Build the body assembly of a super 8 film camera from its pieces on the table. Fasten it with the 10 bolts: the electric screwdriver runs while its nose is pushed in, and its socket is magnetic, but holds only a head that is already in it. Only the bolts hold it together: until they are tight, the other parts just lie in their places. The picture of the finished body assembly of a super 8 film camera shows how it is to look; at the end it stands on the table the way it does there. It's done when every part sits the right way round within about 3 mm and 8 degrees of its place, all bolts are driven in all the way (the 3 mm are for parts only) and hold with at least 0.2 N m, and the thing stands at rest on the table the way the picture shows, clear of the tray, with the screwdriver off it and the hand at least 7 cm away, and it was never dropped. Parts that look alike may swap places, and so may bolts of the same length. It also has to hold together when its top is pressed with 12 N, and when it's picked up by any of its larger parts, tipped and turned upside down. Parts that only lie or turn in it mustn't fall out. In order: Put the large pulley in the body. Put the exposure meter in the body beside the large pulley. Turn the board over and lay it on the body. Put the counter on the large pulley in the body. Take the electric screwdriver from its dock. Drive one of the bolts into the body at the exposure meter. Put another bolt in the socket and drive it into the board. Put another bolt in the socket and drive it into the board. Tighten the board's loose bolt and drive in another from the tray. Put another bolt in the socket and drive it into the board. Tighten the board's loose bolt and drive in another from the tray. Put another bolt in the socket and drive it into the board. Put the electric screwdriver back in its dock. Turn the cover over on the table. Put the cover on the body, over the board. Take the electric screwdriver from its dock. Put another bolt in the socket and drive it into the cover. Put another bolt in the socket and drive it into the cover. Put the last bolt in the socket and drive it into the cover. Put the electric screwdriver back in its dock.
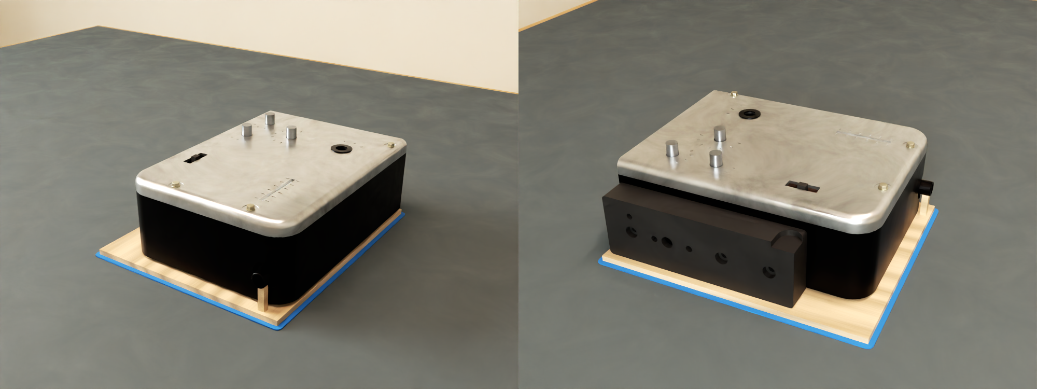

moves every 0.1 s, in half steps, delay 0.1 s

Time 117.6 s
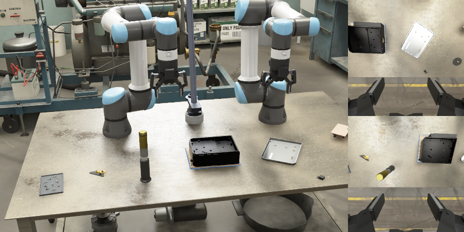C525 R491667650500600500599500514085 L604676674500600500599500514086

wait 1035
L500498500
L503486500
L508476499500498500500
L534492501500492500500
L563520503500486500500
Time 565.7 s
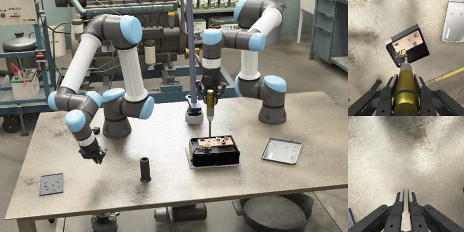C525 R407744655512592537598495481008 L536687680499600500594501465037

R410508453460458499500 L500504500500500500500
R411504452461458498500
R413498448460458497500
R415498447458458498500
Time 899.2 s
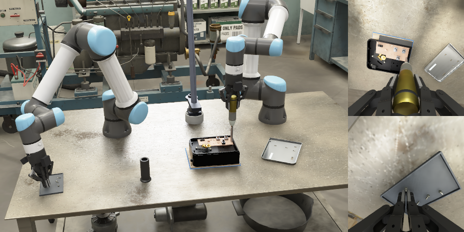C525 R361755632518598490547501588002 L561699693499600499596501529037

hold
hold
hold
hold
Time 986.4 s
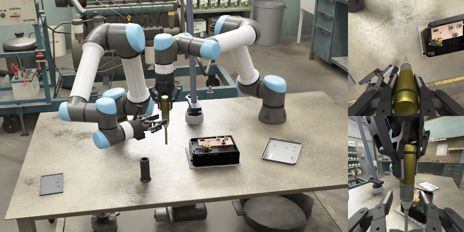C525 R484699669579500561561500421056 L487687670499600501599501487036

R524500518
R513500510
hold
hold
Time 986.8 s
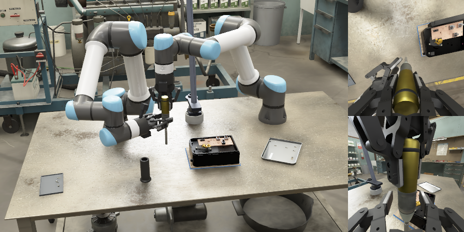C525 R488699672579501561561500421056 L487687670499600501599501487036

R500500500500500500460
R500500500500500500460
R500500500500500500460
R500498500500498500490
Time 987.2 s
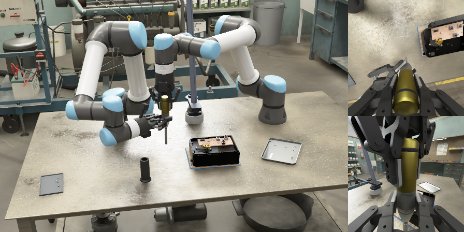C525 R488699672579501561561500421033 L486687671499600501599501487036

R500498500500498500490
R500500500500500500490
L500500497
R499500502
hold
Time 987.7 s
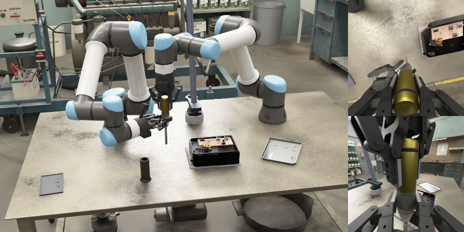C525 R488699671579501561561500421033 L486687670499600501599501488036

hold
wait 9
L501500498497500500521
hold
hold
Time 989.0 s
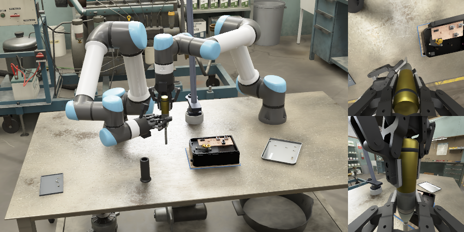C525 R488699672579501561561500421033 L486687670499600500599501487057

hold
L500498500
L500484503
L500468503
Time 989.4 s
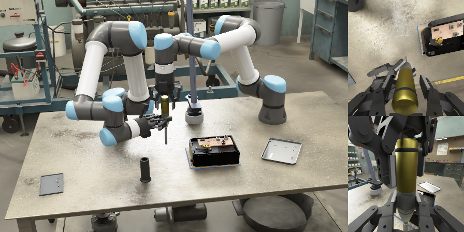C525 R488699672579501561561500421033 L487687670499600500599501487058

L498446503
L496434502
L499430502
L503438500
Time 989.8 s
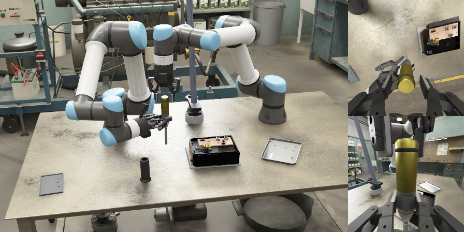C525 R488699672579501561561500421033 L486674671499600500599501487058

L503454500
L502474501
L500490500
hold
